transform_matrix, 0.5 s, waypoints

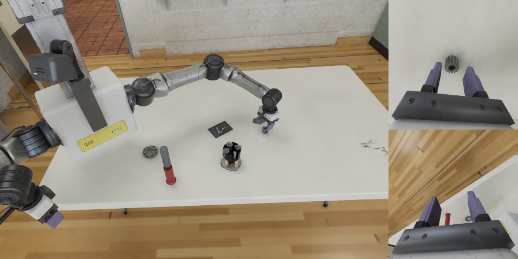R 383 -251 295, 0 0 -100, -90 -44 0, 56. L 372 720 55, -1 -1 -100, -100 8 1, 46. Base. Camera 896 -44 940, -59 37 -72, 58 81 -6
right matrix: 0.438 -0.899 0.004 0.383 -0.899 -0.438 -0.003 -0.251 0.004 -0.002 -1.000 0.295; gripper: 0.056
left matrix: -0.081 -0.997 -0.006 0.372 -0.997 0.081 -0.005 0.720 0.006 0.006 -1.000 0.055; gripper: 0.046
base: 0.000 0.000 0.000

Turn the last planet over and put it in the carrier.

right matrix: 0.438 -0.899 0.004 0.383 -0.899 -0.438 -0.003 -0.251 0.004 -0.002 -1.000 0.296
left matrix: -0.080 -0.997 -0.005 0.376 -0.997 0.080 -0.004 0.721 0.004 0.005 -1.000 0.030
